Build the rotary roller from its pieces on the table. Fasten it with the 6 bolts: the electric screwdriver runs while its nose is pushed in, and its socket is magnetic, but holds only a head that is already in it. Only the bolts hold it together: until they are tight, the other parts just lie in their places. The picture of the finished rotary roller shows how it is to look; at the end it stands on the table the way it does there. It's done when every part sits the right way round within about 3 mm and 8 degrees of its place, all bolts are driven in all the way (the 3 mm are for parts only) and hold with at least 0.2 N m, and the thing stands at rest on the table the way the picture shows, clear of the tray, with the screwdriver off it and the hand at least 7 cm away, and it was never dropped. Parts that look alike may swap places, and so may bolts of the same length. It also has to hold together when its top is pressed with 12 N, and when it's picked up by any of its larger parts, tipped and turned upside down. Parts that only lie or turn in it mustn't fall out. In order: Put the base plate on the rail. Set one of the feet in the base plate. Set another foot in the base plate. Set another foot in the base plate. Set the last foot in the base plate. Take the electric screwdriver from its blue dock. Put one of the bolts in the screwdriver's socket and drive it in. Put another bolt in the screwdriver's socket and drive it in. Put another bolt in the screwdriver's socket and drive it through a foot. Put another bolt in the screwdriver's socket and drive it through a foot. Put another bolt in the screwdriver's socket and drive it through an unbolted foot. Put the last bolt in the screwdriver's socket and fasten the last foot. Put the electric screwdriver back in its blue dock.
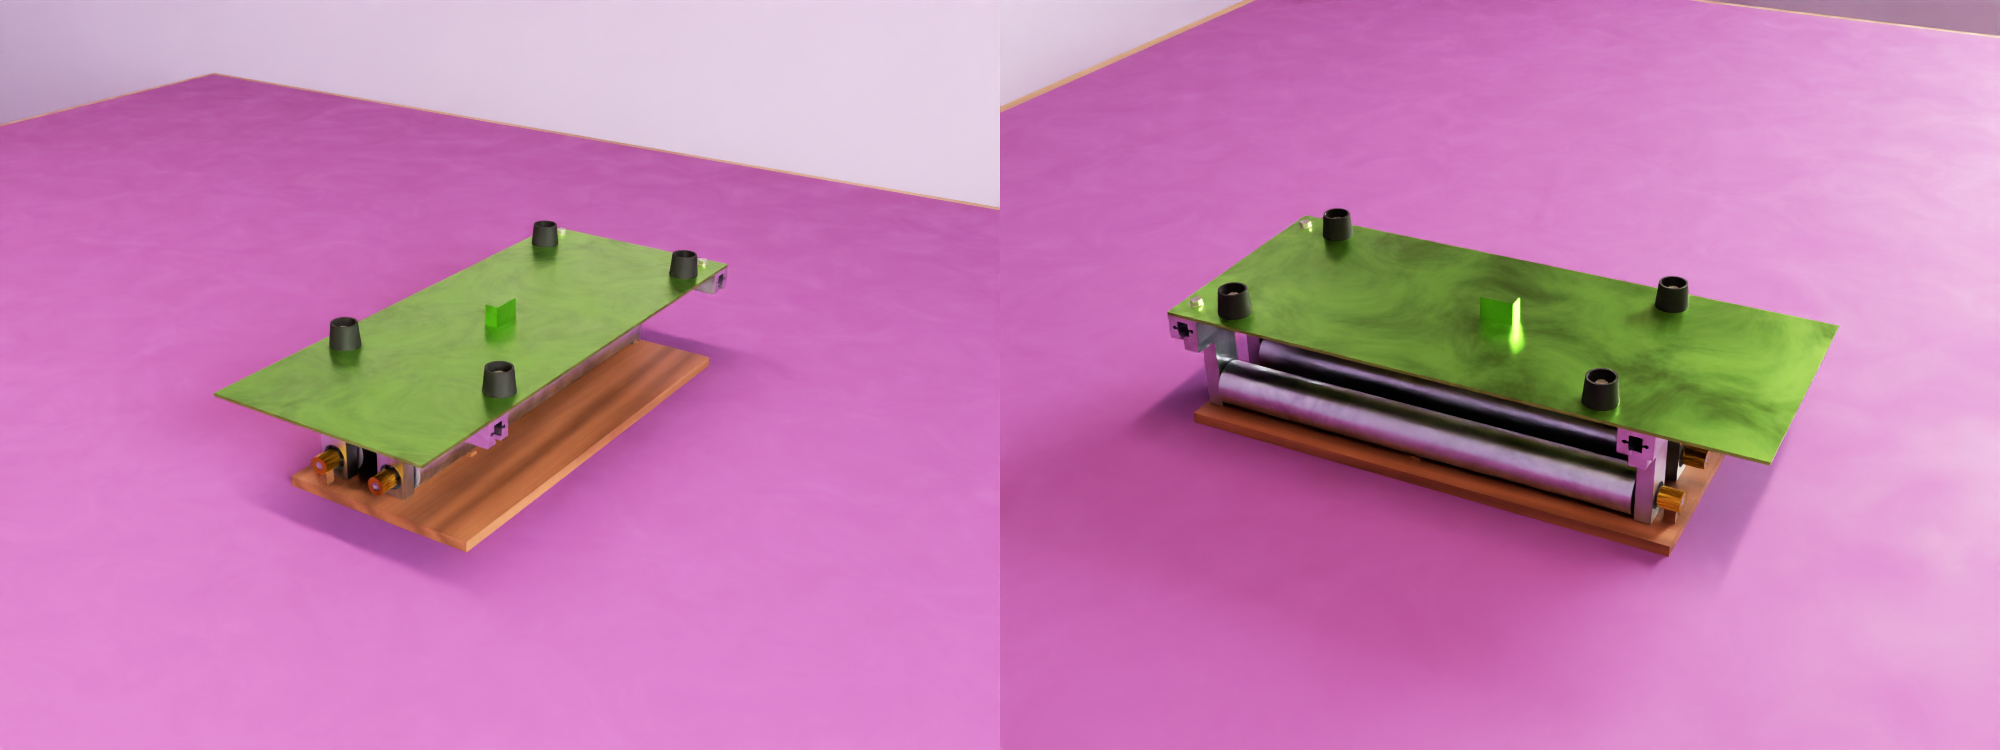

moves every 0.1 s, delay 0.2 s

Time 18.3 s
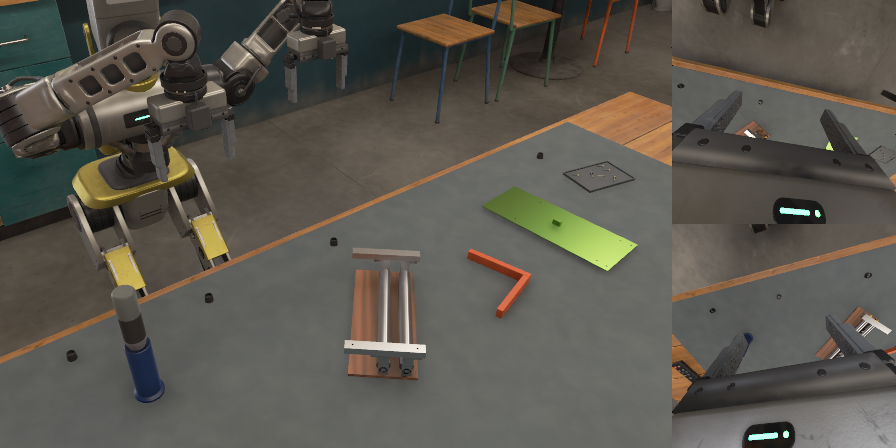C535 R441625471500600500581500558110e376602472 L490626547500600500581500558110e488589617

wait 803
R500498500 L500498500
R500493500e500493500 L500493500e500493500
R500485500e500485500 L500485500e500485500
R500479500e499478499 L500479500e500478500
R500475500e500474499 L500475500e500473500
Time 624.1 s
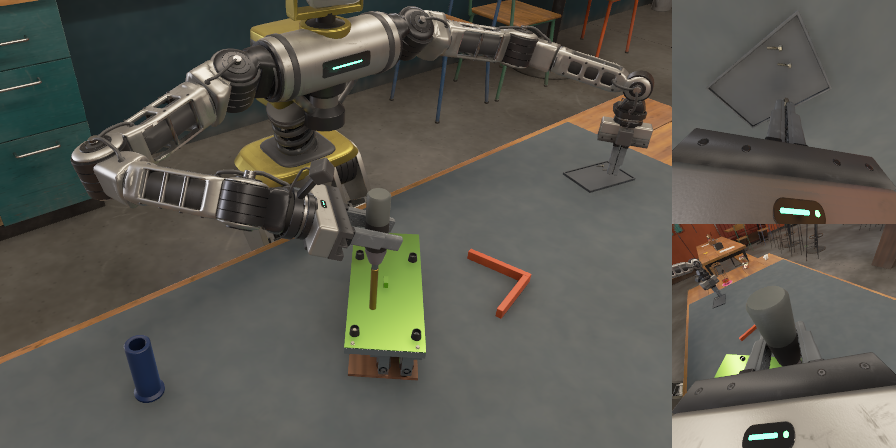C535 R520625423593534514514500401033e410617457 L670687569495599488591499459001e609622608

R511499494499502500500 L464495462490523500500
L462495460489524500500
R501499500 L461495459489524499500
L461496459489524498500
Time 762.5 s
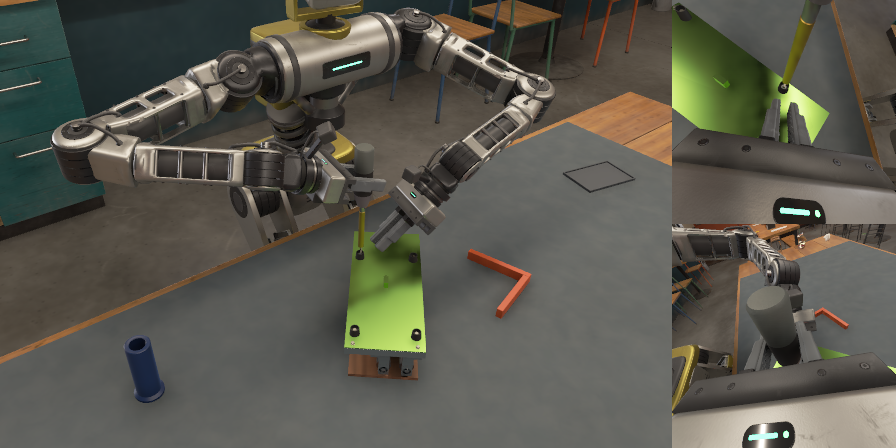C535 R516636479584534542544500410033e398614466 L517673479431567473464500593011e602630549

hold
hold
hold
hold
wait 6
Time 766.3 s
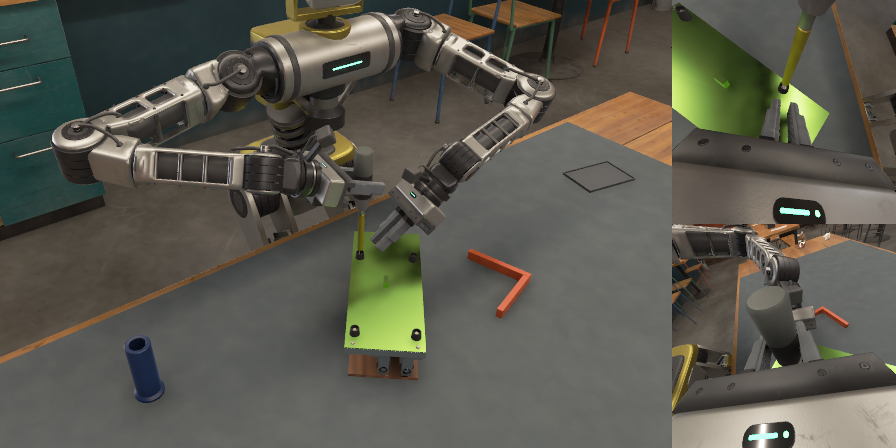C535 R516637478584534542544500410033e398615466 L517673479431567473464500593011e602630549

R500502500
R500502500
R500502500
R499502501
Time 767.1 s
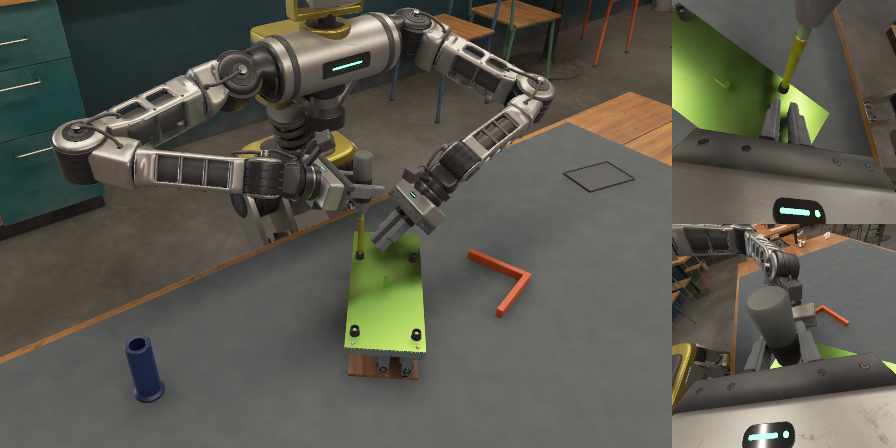C535 R516639479585534541544500410033e398615466 L517673479431567473464500593011e602630549

R499500500
R500500499
hold
hold
R500501500
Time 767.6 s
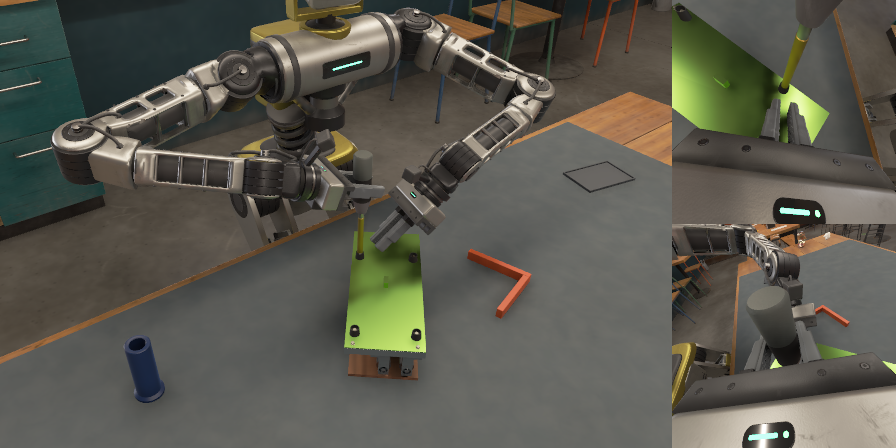C535 R516639479585534541544500410033e398615466 L517673479431567473464500593011e602630549

hold
R500500500
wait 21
R500502500
R500504500
R500506500
R500506500
hold
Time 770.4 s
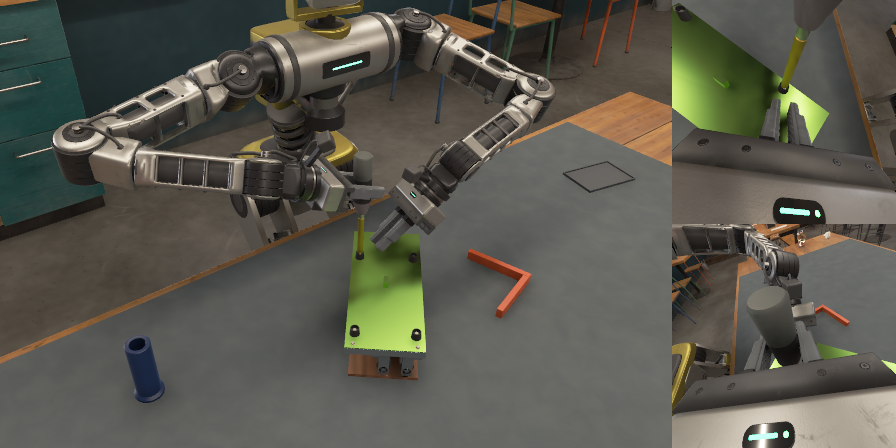C535 R516640479585534541544500410033e398615466 L517673480431567473464500593011e602630549

hold
hold
hold
hold
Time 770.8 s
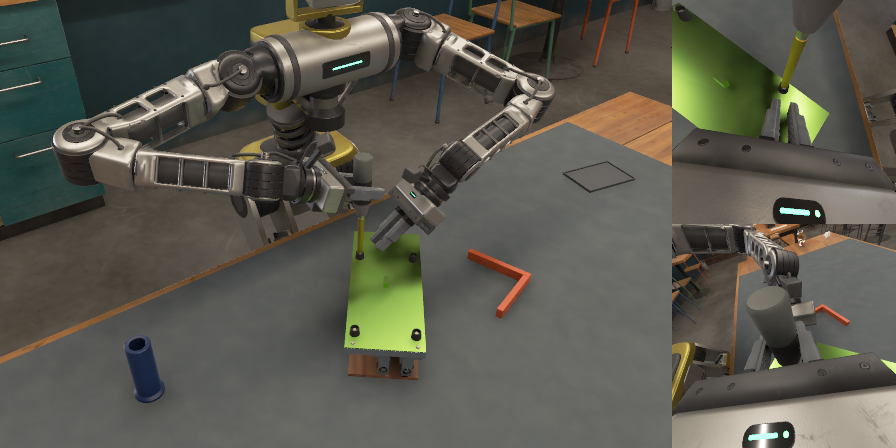C535 R516640479585534541544500410033e398615466 L517673480431567473464500593011e602630549

hold
hold
R500504500
L500502500
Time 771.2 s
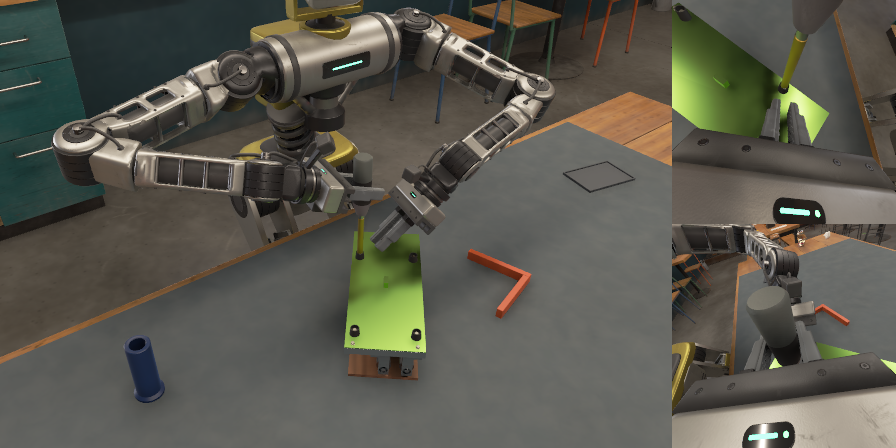C535 R516640479585534541544500410033e398615466 L517673480431567473464500593011e602630549

L500504500
L500506500
R500504500 L500506499
L500506499
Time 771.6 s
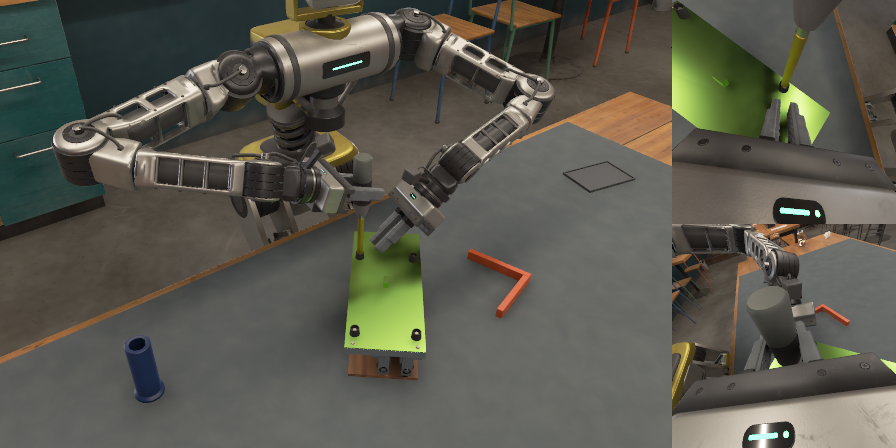C535 R516641479585534542544500410033e398615466 L517674480431567473464500593011e602630549

R500505500 L500505500
L501506501
R501505499
hold
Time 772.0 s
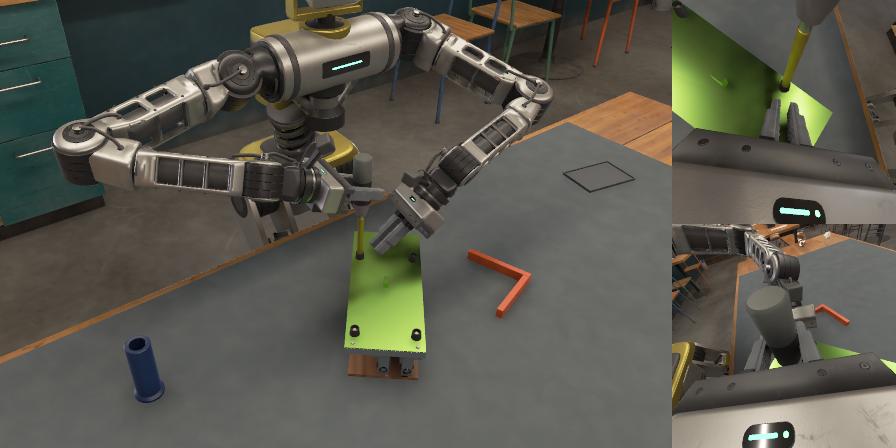C535 R516641479585534541544499410033e398615466 L517675479430566472464501593011e601631549

hold
hold
Le497509502
hold
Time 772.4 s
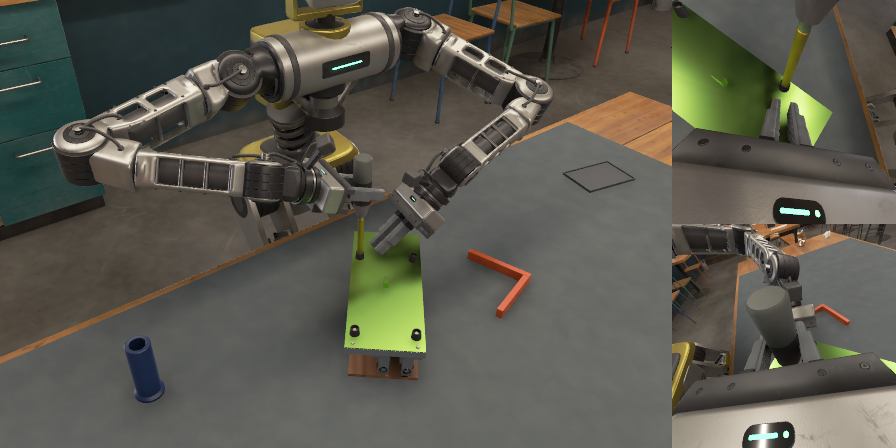C535 R516641479584534542544500410033e398616466 L517675479430566472464501593011e602631550

hold
hold
R500505500 L501505500
hold
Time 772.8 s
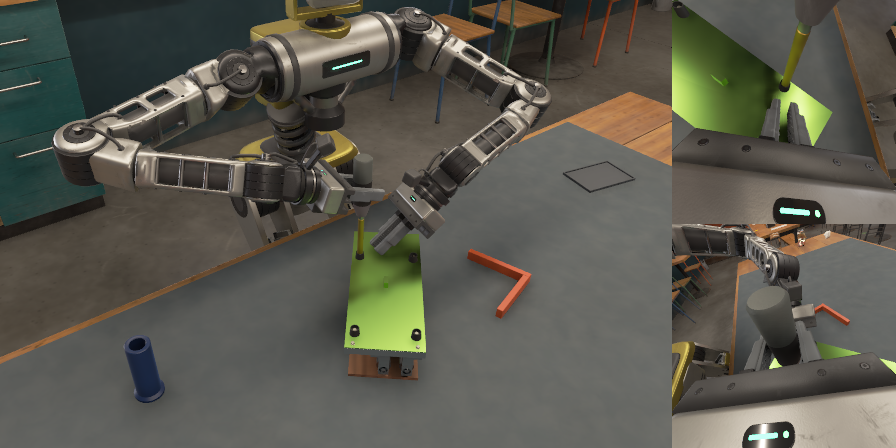C535 R516641479584534542544500410033e398615466 L517675479430566472464501593011e601633550

hold
R501505499
hold
hold
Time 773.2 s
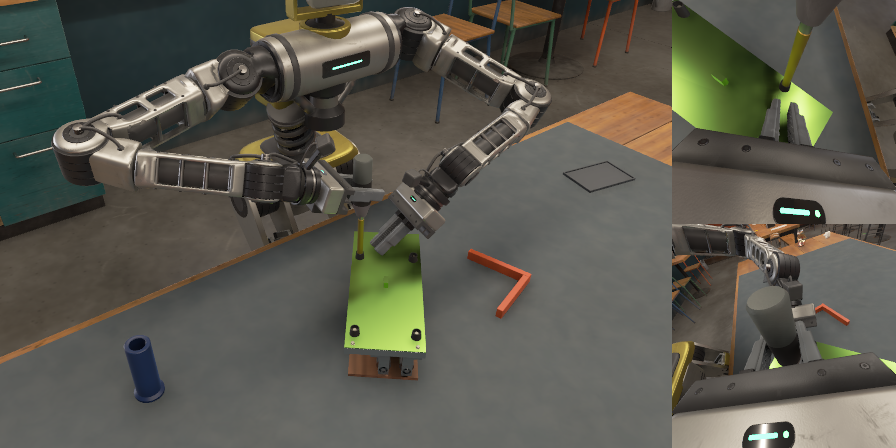C535 R516641479585534541544500410033e398615466 L517675479430566472464501593011e601633550

R500505500
hold
R500506499
hold
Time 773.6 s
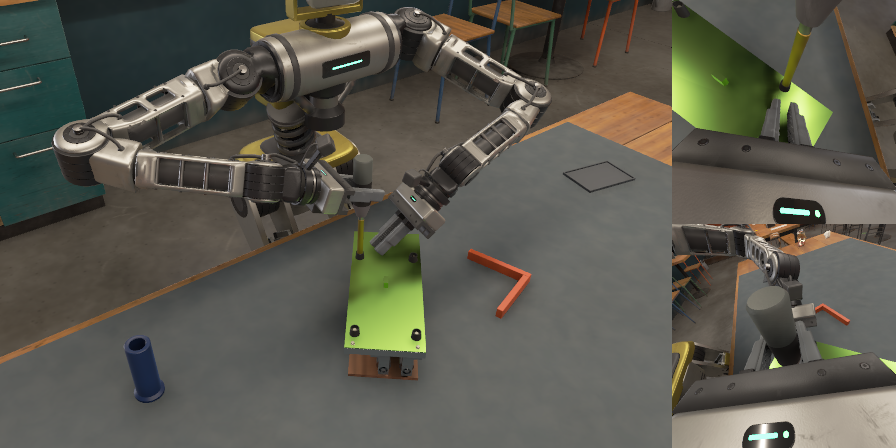C535 R516641479585534541544500410033e398615466 L517675479430566472464501593011e601633550

hold
R501505500
hold
hold
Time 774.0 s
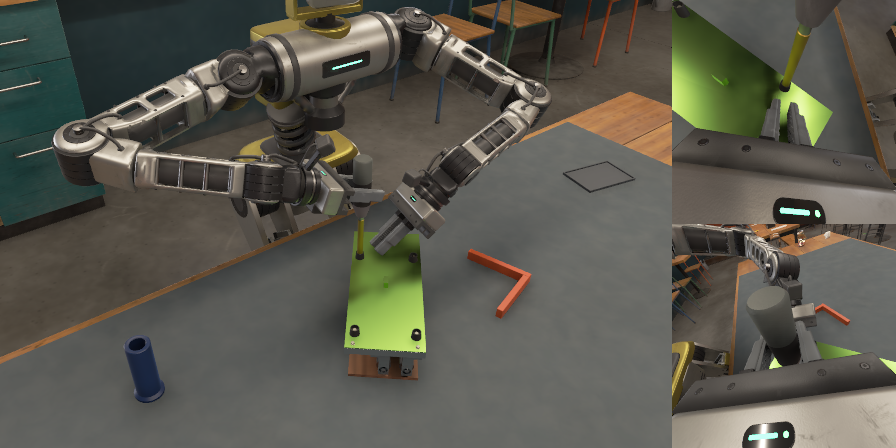C535 R516641479585534542544500410033e398615466 L517675479430566472464501593011e601633550

L500505501
hold
R500505499
hold
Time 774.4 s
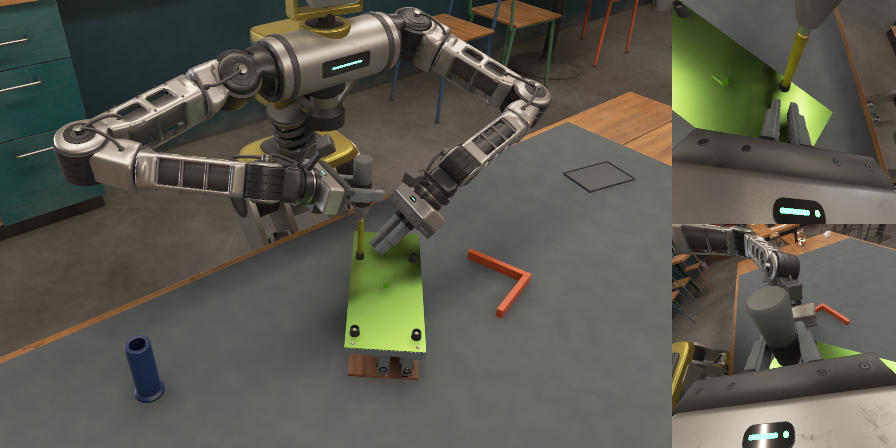C535 R516641479584534541544500410033e398616466 L517675479430566472464501593011e601633550

hold
hold
R501506500
hold
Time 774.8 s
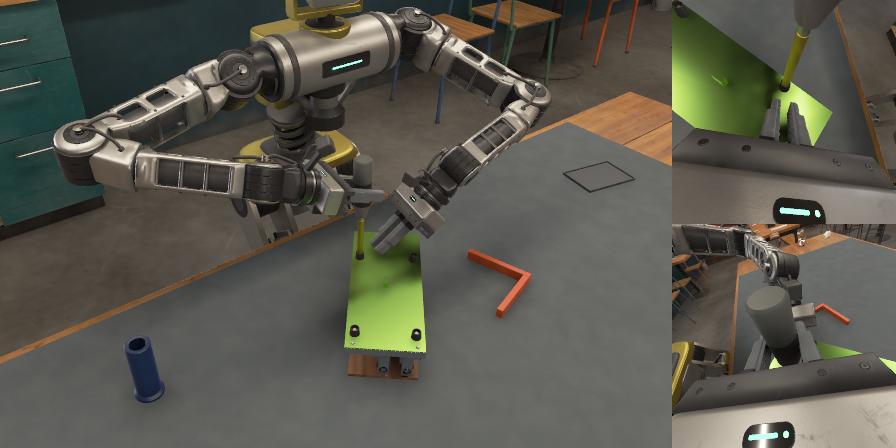C535 R516642479585534542544500410033e398616466 L517675479430566472464501593011e601633550

hold
R500505499
hold
hold
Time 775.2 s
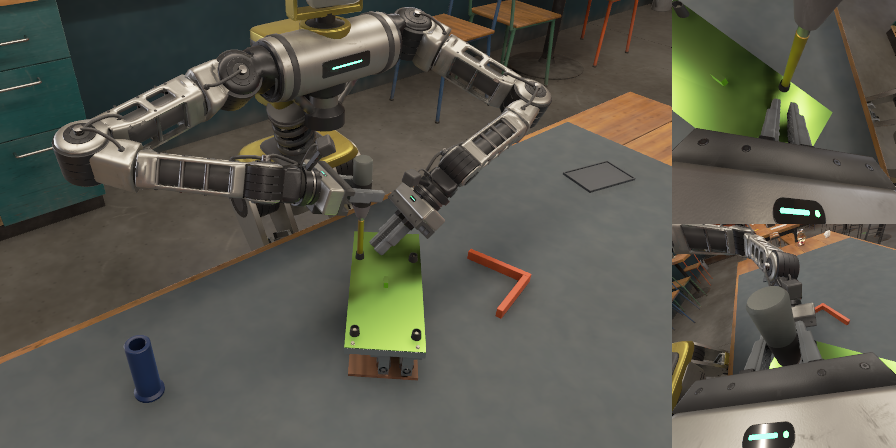C535 R516642479584534541544500410033e398616466 L517675479430566472464501593011e601633550

hold
hold
hold
hold
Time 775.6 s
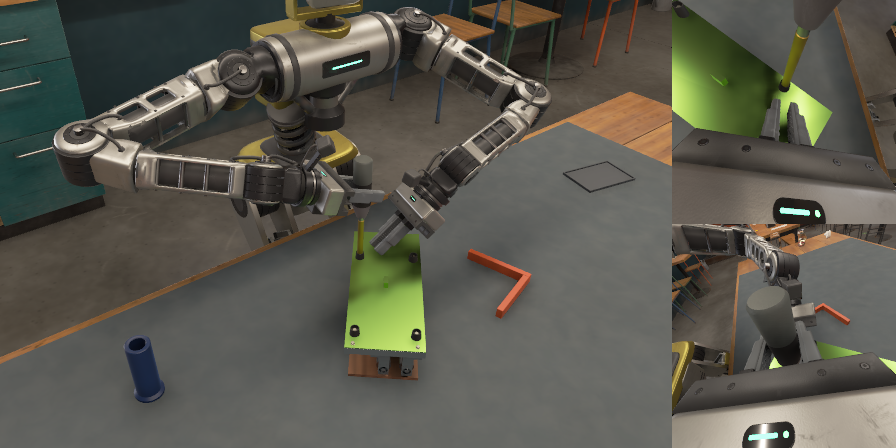C535 R516642479584534542544500410033e398616466 L517675479430566472464501593011e601633550

hold
hold
hold
hold
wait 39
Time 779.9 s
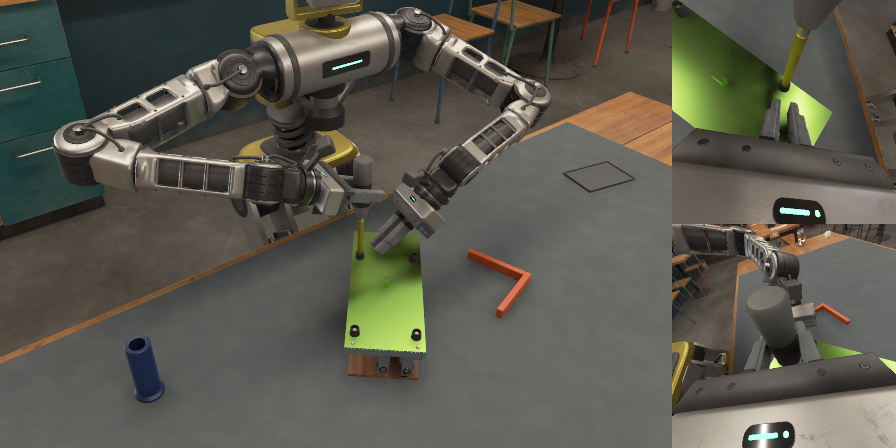C535 R516642479585534542544500410033e398616466 L517675479430566472464501593011e601633550

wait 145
R500504500
R500502500
R500499500
R500495500
R500489499
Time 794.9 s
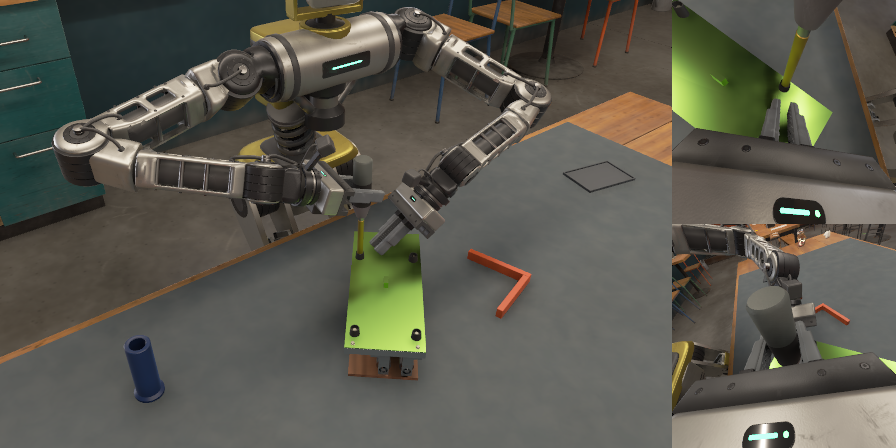C535 R516642479585534541544500410033e398616466 L517675479430566472464501593011e601633550

R499482498
R495478494499502500500 L501503501
R490479487500503500500 L501499501501500499504
R482484479500505500500 L502491501
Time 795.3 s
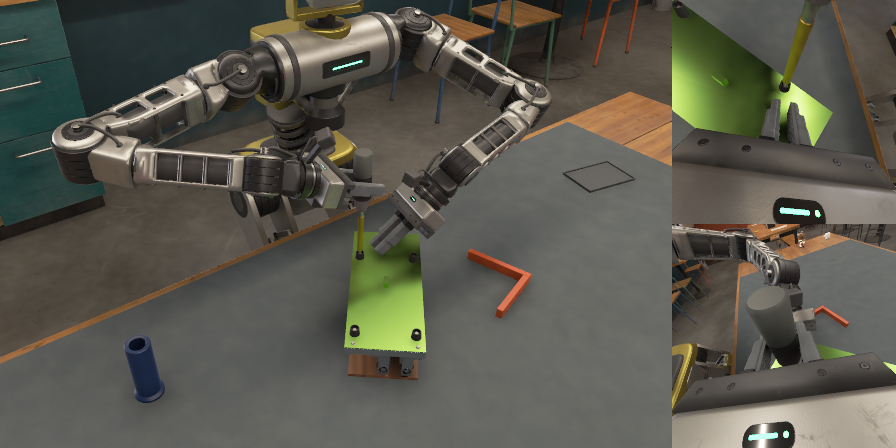C535 R516637478584534542544500410033e398614466 L517675479430566472464501593011e601633550

R474489472500507501500 L503481501500500500509
R467493468500509501500 L508475504
R462496464500510501500 L515472509500500500507
R460497462499510501500 L526473514
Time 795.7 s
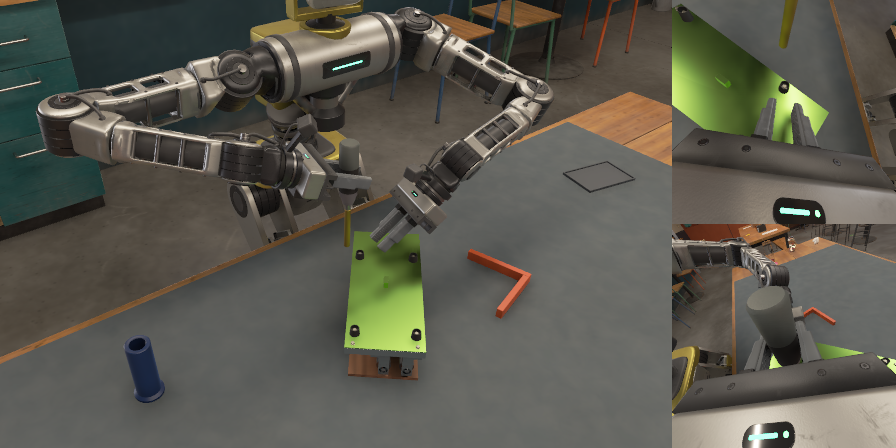C535 R508630470587535535537500407033e392604473 L518671480430567473464500593022e602631550

R460498463499510501500 L535477519500500500507
R461499464500510501500 L540481522
R461500464500510500500 L542482524500501500507
R460500464500511500500 L542481524
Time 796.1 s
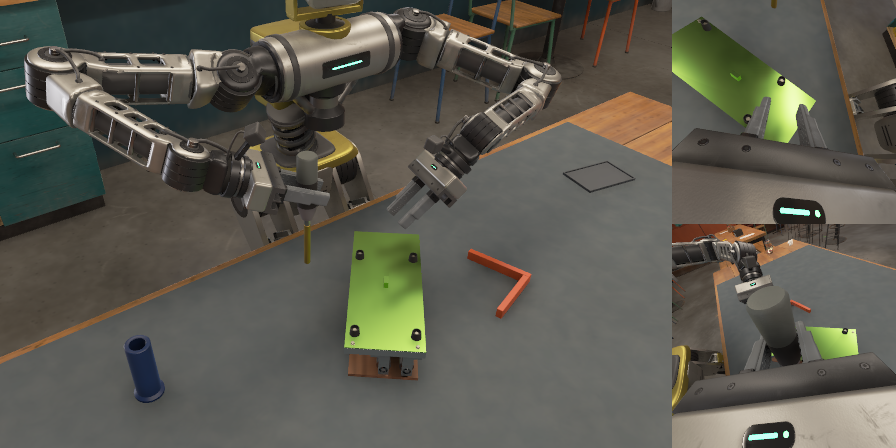C535 R491628455591536521523500403033e385591486 L529660485431567472463500593036e608625559

R459500464500511501500 L542480524500500500507
R459500465500511501500 L543481524
R459499466500511500500 L543483524
R459498466500512500500 L540485521e501488529
